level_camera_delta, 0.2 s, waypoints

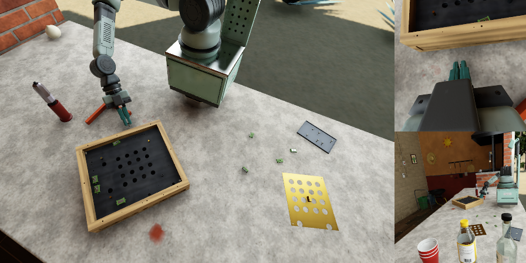R -250 615 435, 33 75 -58, -86 -1 -50, 6. Camera 644, 5 84 54, 100 -6 0

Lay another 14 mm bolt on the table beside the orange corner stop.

R500504500500500500494
